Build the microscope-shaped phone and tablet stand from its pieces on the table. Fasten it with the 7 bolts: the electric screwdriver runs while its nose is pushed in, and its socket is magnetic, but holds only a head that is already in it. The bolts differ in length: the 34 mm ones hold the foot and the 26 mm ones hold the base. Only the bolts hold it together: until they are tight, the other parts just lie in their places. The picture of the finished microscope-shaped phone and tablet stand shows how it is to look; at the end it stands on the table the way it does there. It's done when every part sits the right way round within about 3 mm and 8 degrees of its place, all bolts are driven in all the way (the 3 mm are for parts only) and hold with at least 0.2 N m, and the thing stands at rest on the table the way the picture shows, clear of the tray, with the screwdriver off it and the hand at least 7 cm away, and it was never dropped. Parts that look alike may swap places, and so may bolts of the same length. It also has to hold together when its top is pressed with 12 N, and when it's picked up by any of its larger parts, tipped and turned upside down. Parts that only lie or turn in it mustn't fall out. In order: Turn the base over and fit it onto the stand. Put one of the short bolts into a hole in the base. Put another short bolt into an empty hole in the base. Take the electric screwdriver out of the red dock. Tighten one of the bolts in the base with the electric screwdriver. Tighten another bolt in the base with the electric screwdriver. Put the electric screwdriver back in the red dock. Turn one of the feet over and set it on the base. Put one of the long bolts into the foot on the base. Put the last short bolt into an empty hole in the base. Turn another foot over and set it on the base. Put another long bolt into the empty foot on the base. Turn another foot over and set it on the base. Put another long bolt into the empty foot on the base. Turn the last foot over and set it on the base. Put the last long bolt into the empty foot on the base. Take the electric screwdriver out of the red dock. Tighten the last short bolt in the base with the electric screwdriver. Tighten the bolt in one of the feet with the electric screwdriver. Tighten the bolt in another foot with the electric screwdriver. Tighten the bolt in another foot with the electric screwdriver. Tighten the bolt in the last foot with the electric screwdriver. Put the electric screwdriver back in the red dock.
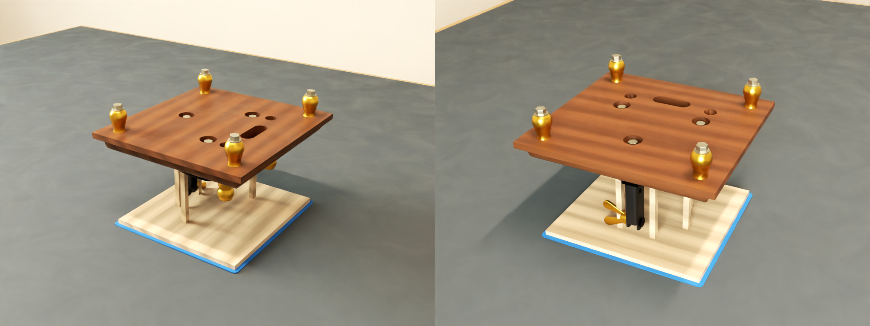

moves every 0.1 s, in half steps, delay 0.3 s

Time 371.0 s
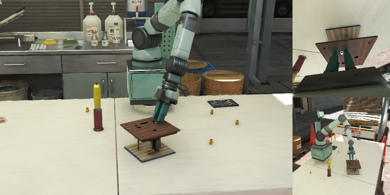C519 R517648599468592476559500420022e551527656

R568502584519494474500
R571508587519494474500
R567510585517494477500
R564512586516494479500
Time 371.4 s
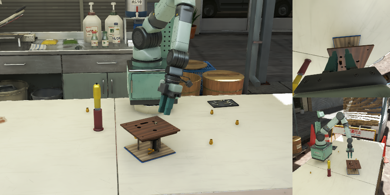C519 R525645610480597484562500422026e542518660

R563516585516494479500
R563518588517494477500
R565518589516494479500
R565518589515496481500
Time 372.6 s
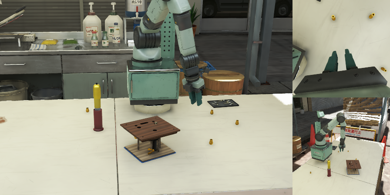C519 R566655665522596518571496430026e529521649

R571522587515496481500e529592452
R566524587515494481500
R567524590514494478500
R565522589514496478500
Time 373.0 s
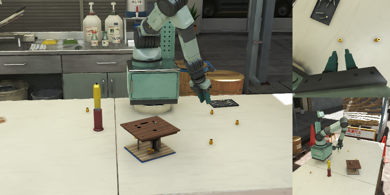C519 R580659683534590528573494432026e531535638

R563518585516496479500
R559516583516494479500e532610488
R562516582517494477500
R564514583518494476500
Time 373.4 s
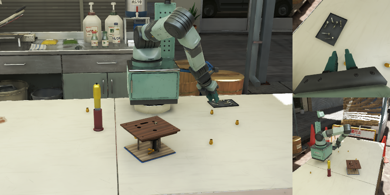C519 R594663702545581538574490434026e539557630

R559512579518494476500
R551512574517494477500
R540508559515494481500
R529506543511496483500
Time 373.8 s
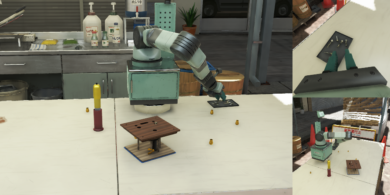C519 R607666719555567550575487436026e545581629

R518504526508498490500
R509502512505500496500
R504500505
hold
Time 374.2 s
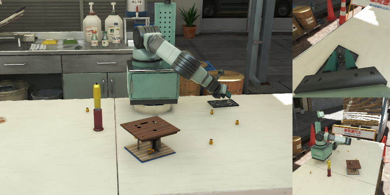C519 R616668732561553559576483437026e546601632

hold
hold
hold
hold
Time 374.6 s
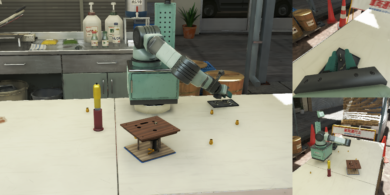C519 R617668734562551560575483437026e546604633

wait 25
R500502500498498499490
R500506500
R499508502499498497500
R498510503
R499512502
R500512500498498499500
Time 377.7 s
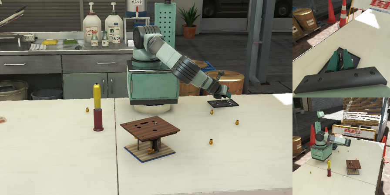C519 R617669734562551560576482438016e546604633

R498512499
R497512501
R500512500
R500510500
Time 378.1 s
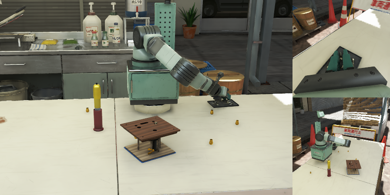C519 R617671734562551560576480439016e546607633

R500508500
R500508500
R500506500
R500500500
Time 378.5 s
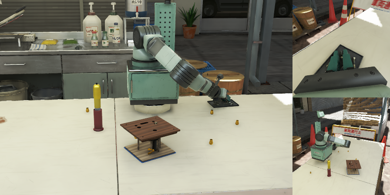C519 R616673734561551560577480439016e545609633

hold
hold
hold
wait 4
R500500500500500500484
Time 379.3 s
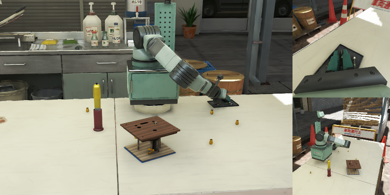C519 R616674734562551560576480439016e545610634

hold
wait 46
R499492497
R497482496499500502500
R492472486497496505500
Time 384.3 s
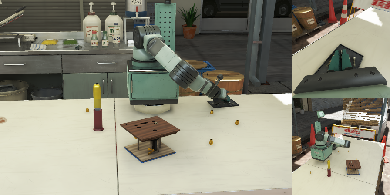C519 R616674734562551560576480439011e545610634

R481466473495492513500
R465468451490488522500
R449472431487484527500
R442474420487484532500
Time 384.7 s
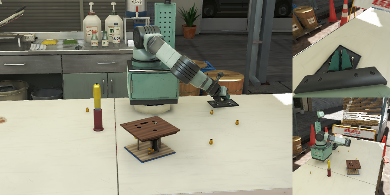C519 R615670732559553561578482440011e546604632

R439474420487484532500
R443474422487486527500
R444472423488488525500
R443474421487490527500
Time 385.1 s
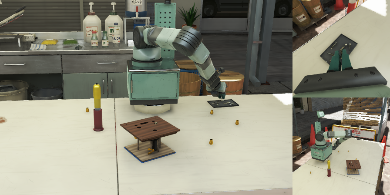C519 R604663717541569560586493450011e547573631

R441474417486490529500
R437474415487492527500
R436474414487492527500
R437476415488494525500e488442539
